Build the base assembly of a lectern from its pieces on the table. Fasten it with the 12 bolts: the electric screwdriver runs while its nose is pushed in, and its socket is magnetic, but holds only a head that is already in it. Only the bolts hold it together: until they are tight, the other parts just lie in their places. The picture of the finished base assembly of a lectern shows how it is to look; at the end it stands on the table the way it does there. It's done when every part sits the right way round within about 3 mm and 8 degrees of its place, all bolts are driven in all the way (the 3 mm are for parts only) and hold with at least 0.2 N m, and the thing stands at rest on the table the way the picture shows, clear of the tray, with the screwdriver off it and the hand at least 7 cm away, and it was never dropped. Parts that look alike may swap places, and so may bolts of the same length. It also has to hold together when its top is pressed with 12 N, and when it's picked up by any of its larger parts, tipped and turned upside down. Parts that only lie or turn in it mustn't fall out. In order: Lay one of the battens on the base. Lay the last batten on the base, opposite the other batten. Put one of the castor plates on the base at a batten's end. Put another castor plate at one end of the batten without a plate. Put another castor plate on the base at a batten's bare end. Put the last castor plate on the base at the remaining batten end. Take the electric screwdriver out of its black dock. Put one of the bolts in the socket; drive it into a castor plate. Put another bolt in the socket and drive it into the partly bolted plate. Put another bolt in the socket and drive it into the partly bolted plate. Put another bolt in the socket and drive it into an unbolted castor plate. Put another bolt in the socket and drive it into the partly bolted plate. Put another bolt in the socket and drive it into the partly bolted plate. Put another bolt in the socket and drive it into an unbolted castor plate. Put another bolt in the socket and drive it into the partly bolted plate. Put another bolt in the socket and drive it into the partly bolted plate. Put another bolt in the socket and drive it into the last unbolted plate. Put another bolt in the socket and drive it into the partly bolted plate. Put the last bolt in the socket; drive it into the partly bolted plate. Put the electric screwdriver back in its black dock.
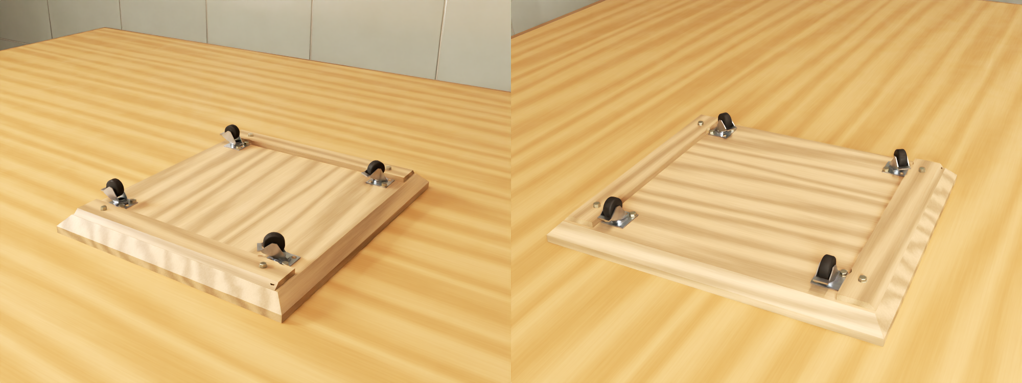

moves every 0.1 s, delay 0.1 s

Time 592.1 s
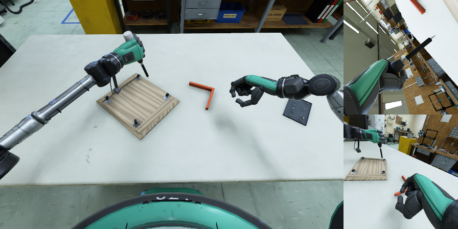C557 R554601331457590494459487590002t517535606i518559608m507544574r490540566l479539560e612573234 L458585394488506599401503488000t535437603i520463569m505464569r491468564l478469562e399572271 E500552

R508492506503492490500 L471510531496491510500
R508493506503493490500 L476513526496493508500
R508493505503493490500 L484516517497496505500
R507492505503492490500 L493516507498498502500
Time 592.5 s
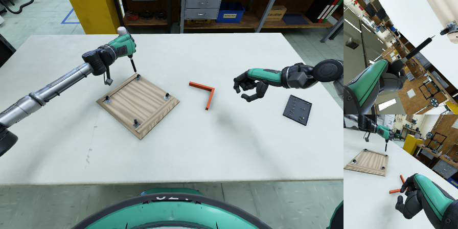C557 R558598333472596494448490585002t517535606i518559608m507544574r490540566l479539560e614569240 L446590406476509597403490477000t535437603i520463568m506464569r491468564l478469562e402567279 E500552

R507492505503492490500 L500516500m500493488
R507492506503493490500 L501512499
R508492505503493490500 L501510499
R508492505504493491500 L501507500l499491487
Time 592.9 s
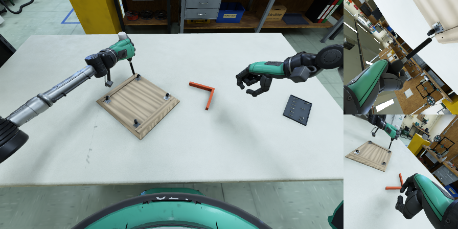C557 R562595336488599496437495578002t517535606i518559608m507544574r490540566l479539560e615566245 L445597407475509596404488476000t535437603i520463568m506464569r491468564l478469562e405571278 E500552

R507493505503493492500 L502505500i502491489
R505494503502495493500 L501503500
R503496502501497495500 L500502499
hold
